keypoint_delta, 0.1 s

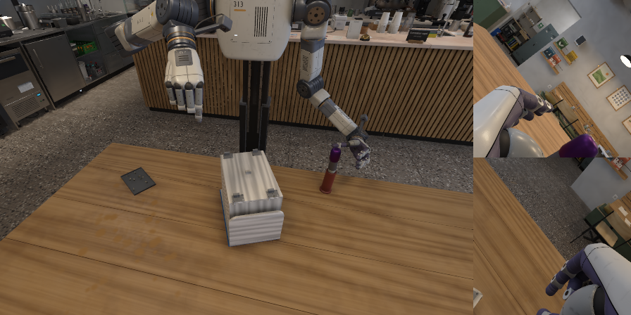R -89 256 487, 3 100 -4, 18 -4 -98, 8, tips 14 31 124, 15 63 126, 6 44 74, -10 40 66, -21 39 60. L 417 539 714, -89 -11 -44, -45 10 89, 96, tips 15 12 123, 21 -101 126, 4 -106 125, -13 -107 122, -27 -101 104. Base. Camera 712, 0 62 79, 100 0 0

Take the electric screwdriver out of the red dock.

R500500500499500504501499496t500500500i500500500m500500499r500500499l500500500 L459503481500499498502498499t500500500i500496498m499500499l499497498 B500500500
